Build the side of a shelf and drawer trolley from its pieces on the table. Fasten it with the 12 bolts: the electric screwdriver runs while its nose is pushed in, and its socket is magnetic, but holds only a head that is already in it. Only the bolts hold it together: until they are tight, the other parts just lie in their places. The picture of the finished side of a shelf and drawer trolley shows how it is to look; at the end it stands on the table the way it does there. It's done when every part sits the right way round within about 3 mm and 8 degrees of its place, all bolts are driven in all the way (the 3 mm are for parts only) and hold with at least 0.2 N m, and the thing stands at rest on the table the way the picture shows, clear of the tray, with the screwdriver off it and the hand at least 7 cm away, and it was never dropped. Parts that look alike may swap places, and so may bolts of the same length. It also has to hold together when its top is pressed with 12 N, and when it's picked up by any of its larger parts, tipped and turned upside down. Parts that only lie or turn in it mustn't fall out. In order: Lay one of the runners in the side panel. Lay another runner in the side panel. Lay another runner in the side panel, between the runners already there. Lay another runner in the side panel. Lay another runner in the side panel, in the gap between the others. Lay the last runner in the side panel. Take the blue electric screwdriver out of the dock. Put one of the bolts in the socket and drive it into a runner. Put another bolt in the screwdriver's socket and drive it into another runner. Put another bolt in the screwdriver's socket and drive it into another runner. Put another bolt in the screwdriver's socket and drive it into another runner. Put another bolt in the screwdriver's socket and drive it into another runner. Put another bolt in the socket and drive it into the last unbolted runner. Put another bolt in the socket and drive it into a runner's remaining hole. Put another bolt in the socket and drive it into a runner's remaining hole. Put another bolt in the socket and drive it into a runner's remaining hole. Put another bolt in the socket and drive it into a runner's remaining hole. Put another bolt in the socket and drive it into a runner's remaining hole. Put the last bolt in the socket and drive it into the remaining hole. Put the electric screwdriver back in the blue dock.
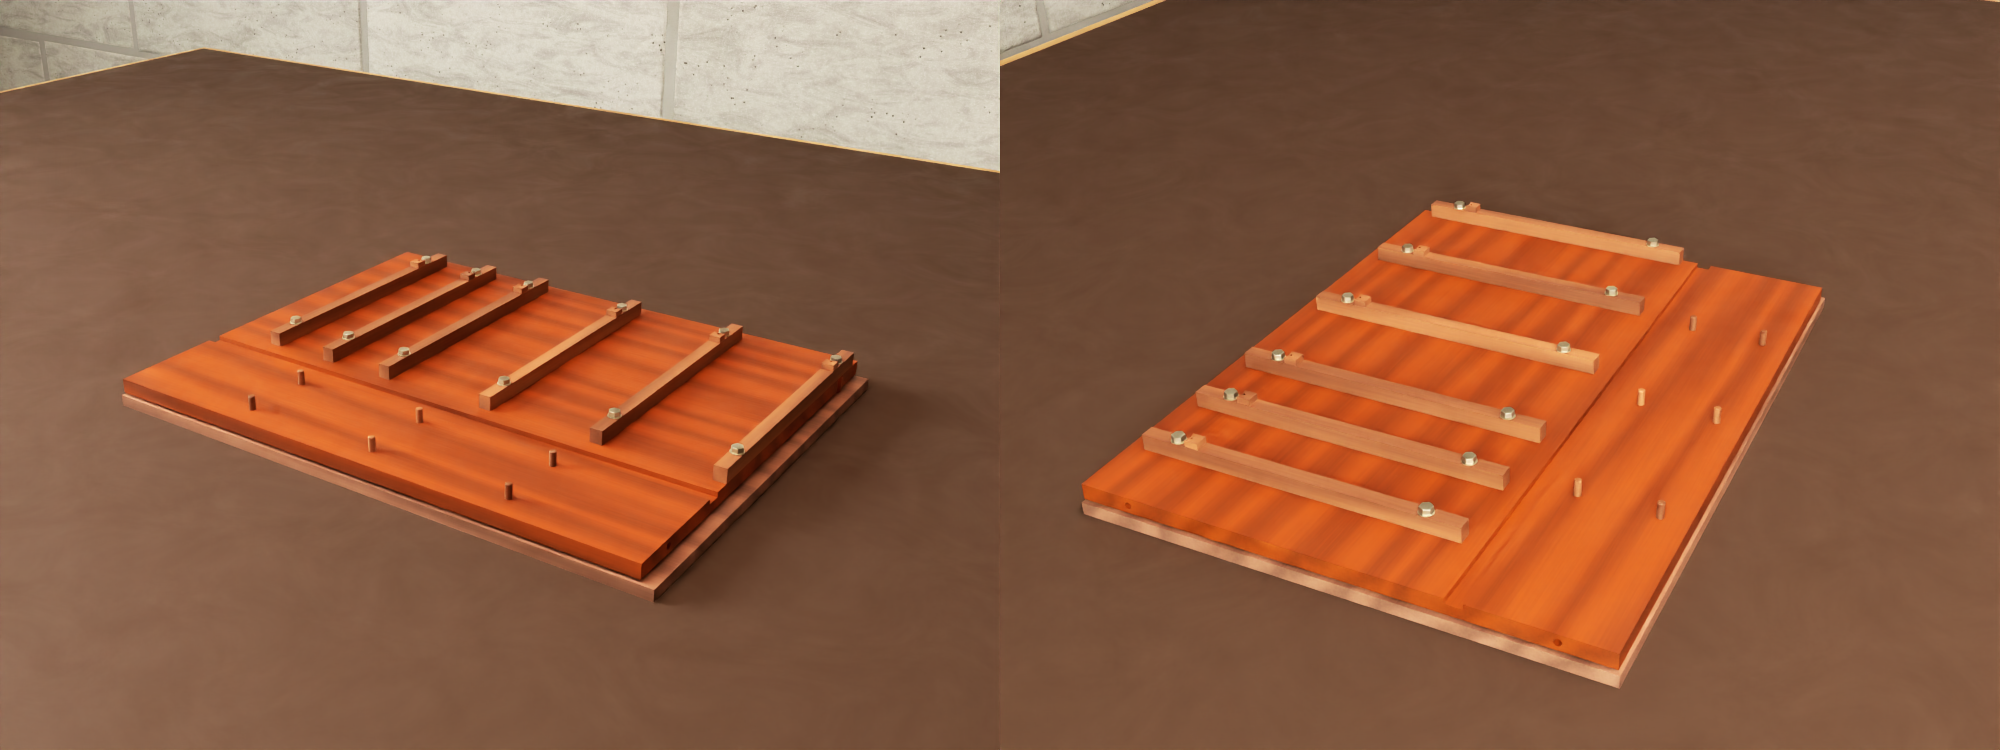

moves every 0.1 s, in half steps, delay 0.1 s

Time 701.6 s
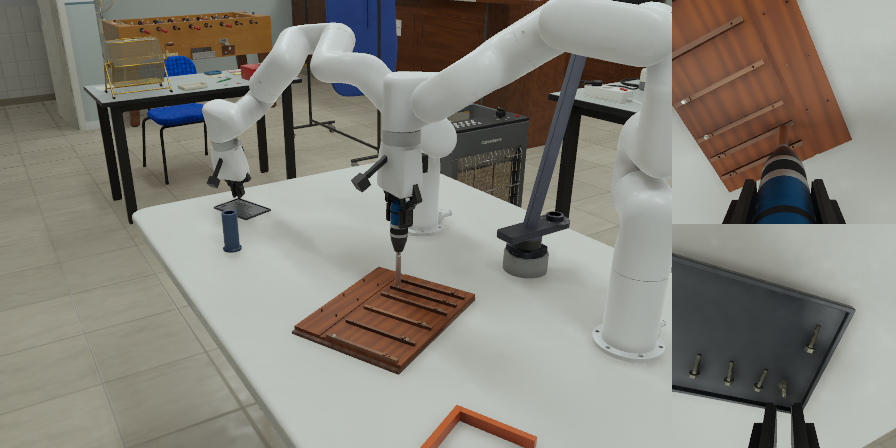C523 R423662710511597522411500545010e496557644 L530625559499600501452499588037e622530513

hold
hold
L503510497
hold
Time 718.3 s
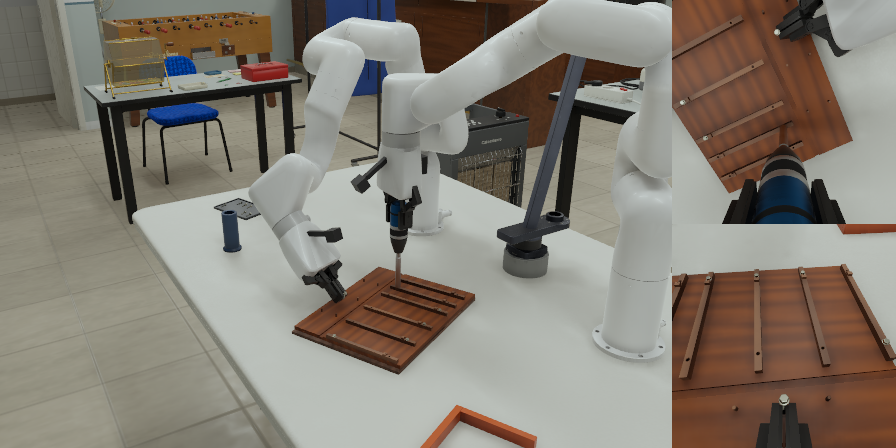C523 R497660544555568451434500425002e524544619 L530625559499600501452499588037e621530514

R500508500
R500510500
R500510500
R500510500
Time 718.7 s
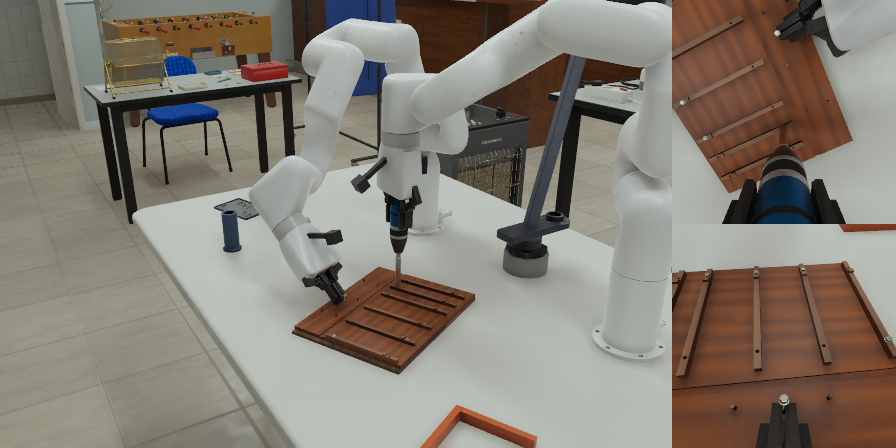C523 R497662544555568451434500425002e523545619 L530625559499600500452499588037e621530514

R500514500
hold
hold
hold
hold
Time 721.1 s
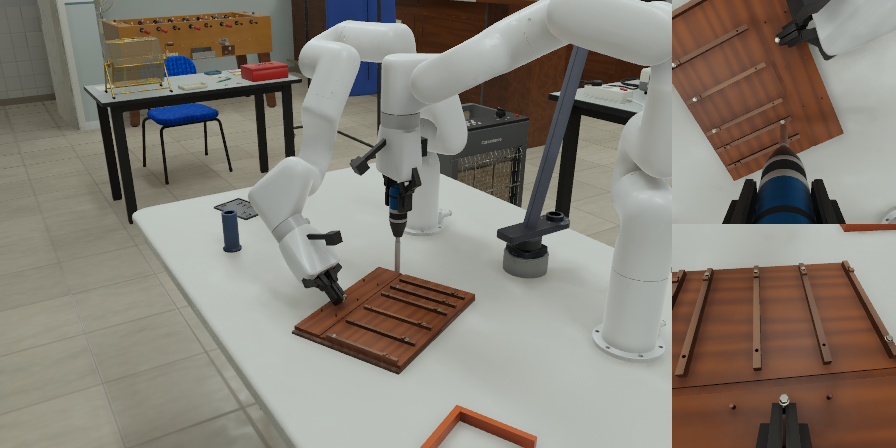C523 R497662544555567451434500425002e521545620 L529616559499600501452499588037e624530513

hold
R501498502 L494486500
R501478502 L489466499
R495448504499500498500 L477438499
R484424509495500494500 L470418497
R470426524488500486500 L459406496
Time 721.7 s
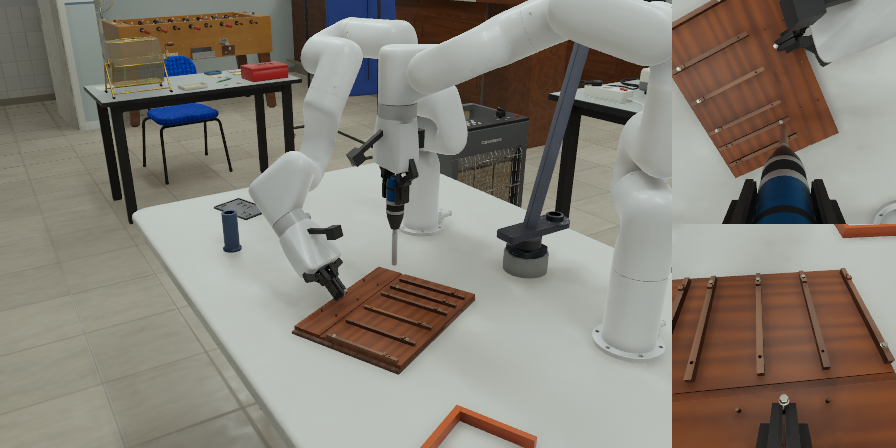C523 R497657544555567451434499425002e523542623 L527610559499600501453499588037e623530513

R457440536482498476500 L454410496
R447450539478498472500 L438424493
R445458535478500472500 L423442491
R457466527480500477500 L410466486500500497500
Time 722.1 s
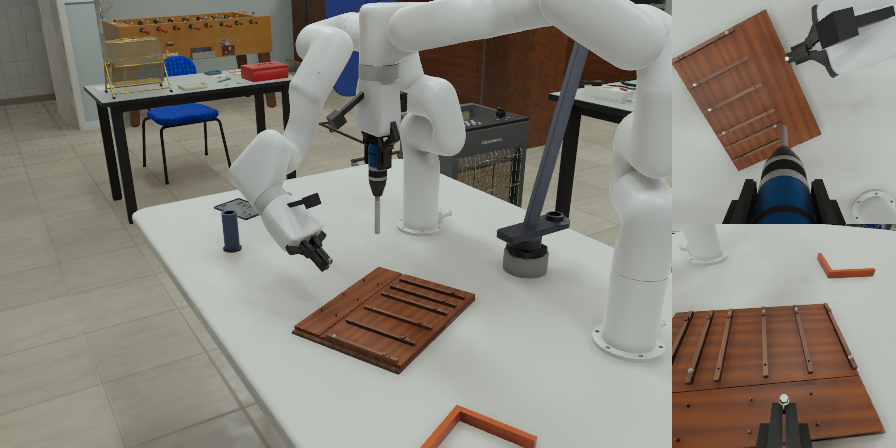C523 R489643551563553444434500425002e520542628 L517591558499600501453499588037e616531514

R467476523485500483500 L402478485
R482484513491498489500 L402494488
L415508495
R500498500499500498500 L435516499
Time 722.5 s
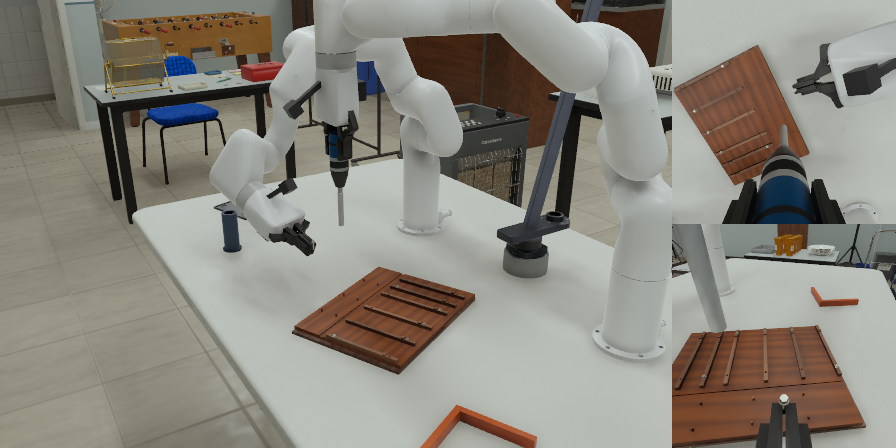C523 R482637555569538439434500425002e512546630 L495587555501600501453499588037e591542518

L459520496
R498500501 L477514499
hold
hold
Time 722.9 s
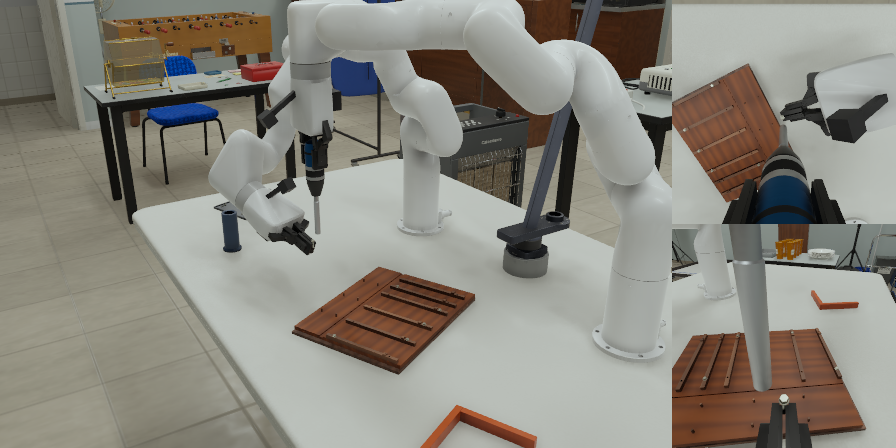C523 R482637555569538439434500425002e512546630 L487592555500600501453499588037e586546519

L500496500
hold
hold
hold
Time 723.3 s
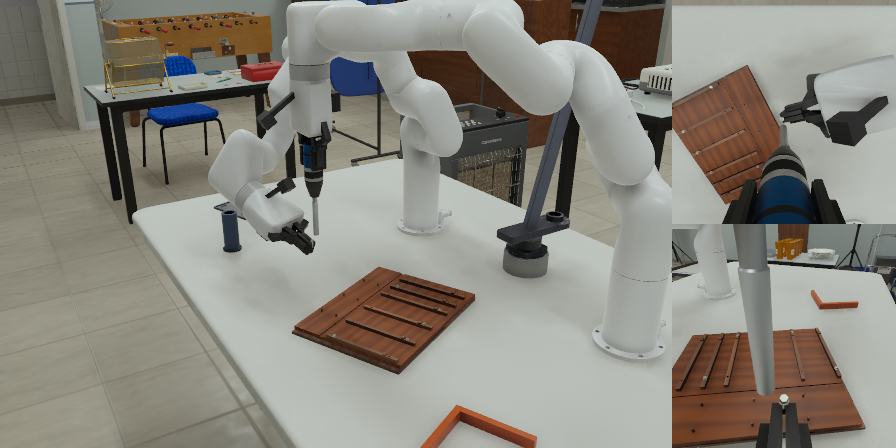C523 R482637556569538439434500425002e512546630 L487592555500600501453499588037e586546519

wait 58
L499500498
L492502494499500498500
L486506491
L489504491
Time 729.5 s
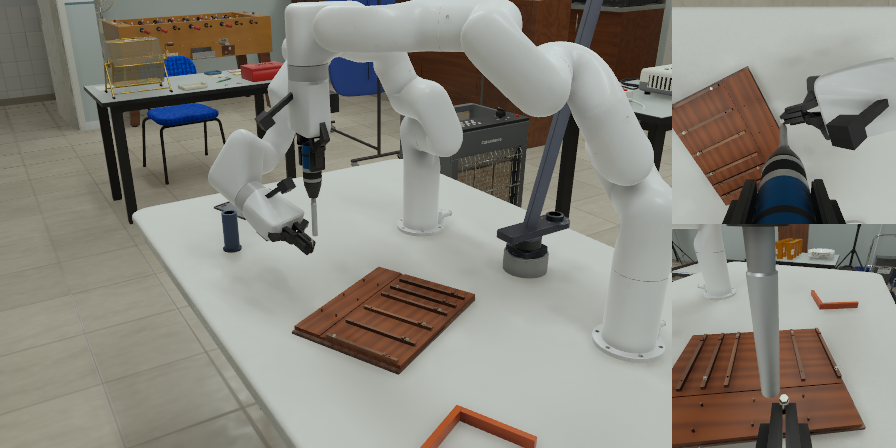C523 R482637556569538439434500425002e512546630 L486592554500600500453500588037e585547519

L493500495
hold
hold
hold
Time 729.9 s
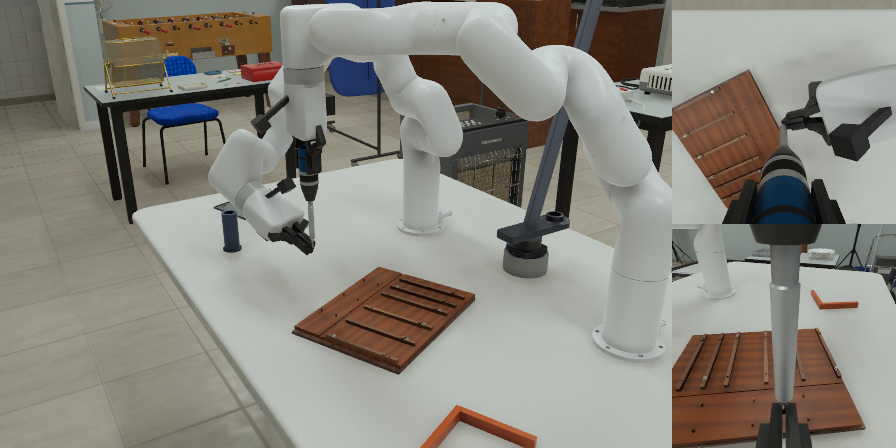C523 R482637556569538439434500425002e512546630 L485593553501600500453500588037e583548519

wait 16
L500500500
L500502500
L500504500
hold
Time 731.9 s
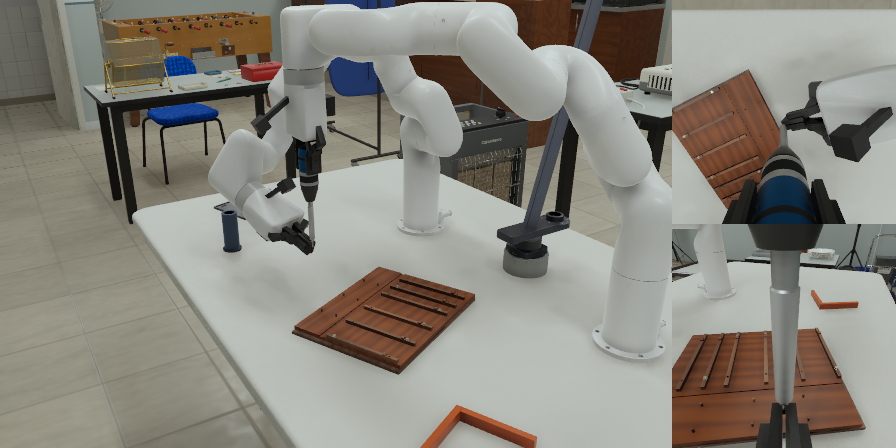C523 R482637556569538439434500425002e512546630 L485593553501600500453500588037e584548519

L500500500500510500500
L500498500500526500500
L500498500500536500500
L500498500500538500500
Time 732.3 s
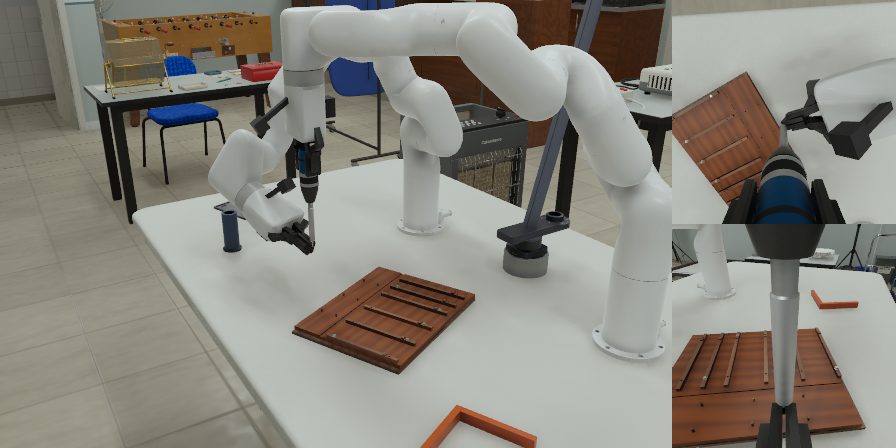C523 R482637556569538439434500425002e512546630 L485594553501600500461500592037e583548519

L501498502500540500500
L501498502500540500500
L500498500500538500500
L500498500500538500500
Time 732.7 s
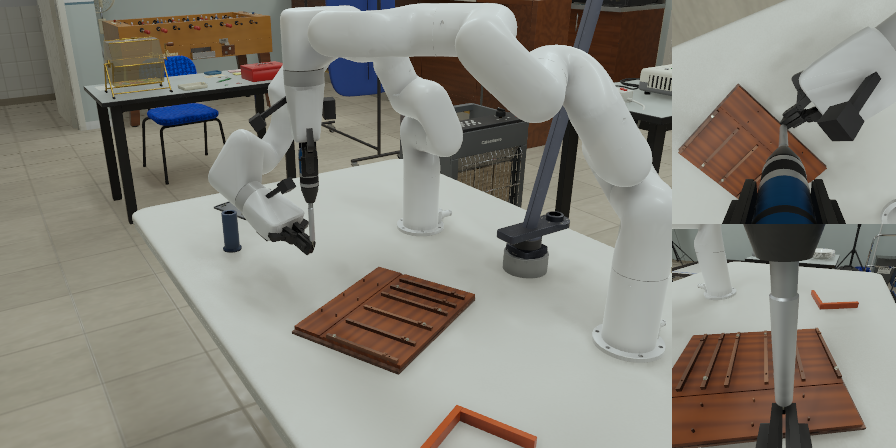C523 R482637556569538439434500425002e512546630 L485594553501600500492500600037e583548518

L500498500500538500500
L500498500500538500500
L500498500500536500500
L500498500500538500500
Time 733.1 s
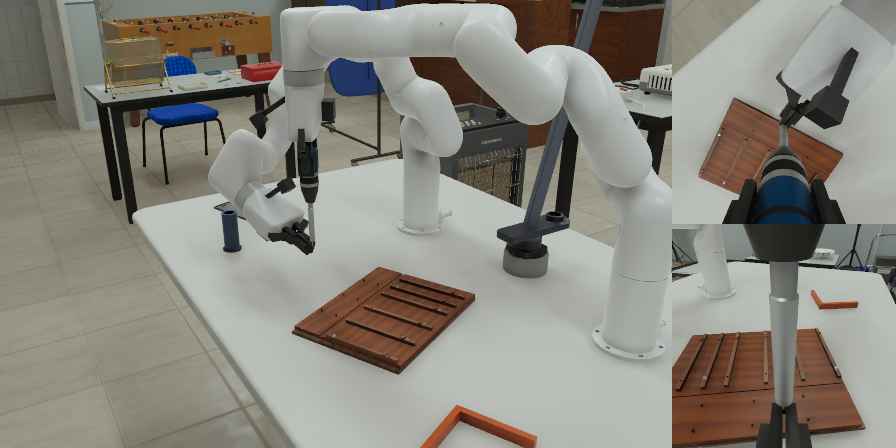C523 R482637556569538439434500425002e512546630 L485594553501600500521500598037e583549517

L500498500500538500500
L500498500500538500500
L498498501500538500500
L498498501500538500500
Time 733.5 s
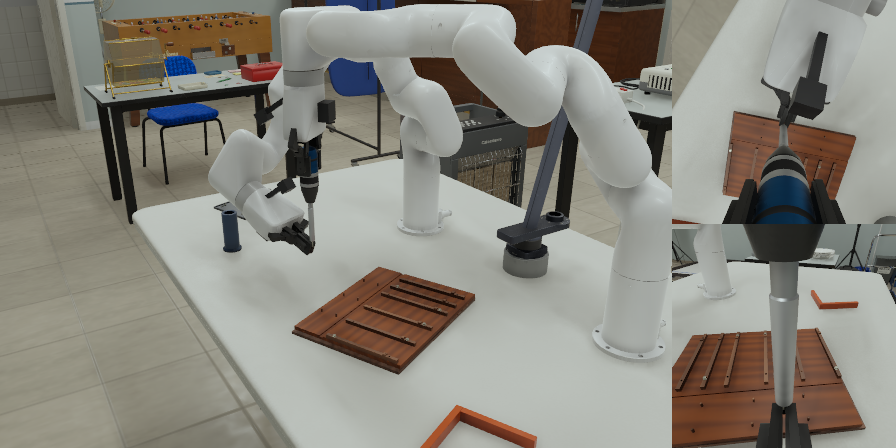C523 R482637556569538439434500425002e512546630 L485594553501600500544500590037e582549517

L500498500500528500500
hold
hold
hold
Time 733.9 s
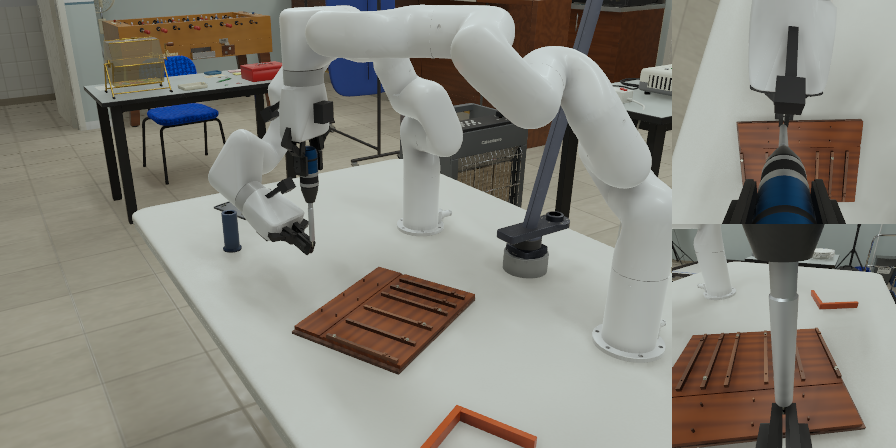C523 R482637556569538439434500425002e512546630 L485594553501600500561500579037e582549517

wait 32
R500500500500500500514
R500500500500500500504
hold
hold
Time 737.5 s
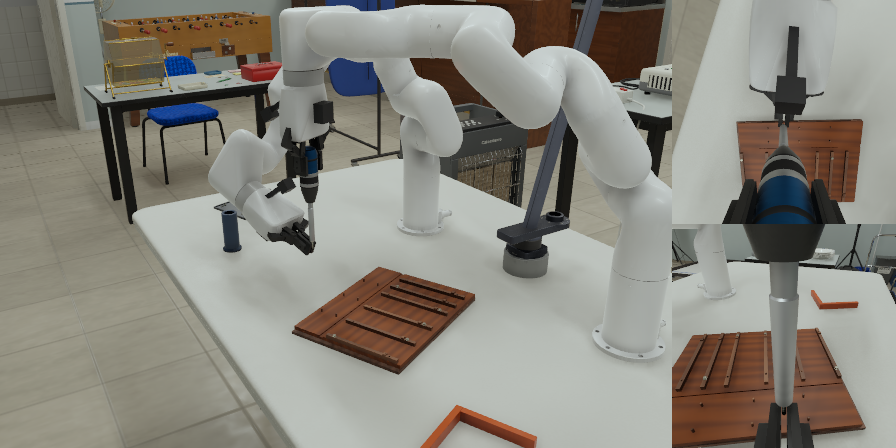C523 R482637556569538439434500425009e512546630 L485594553501600500560500580037e582549517

hold
hold
hold
hold
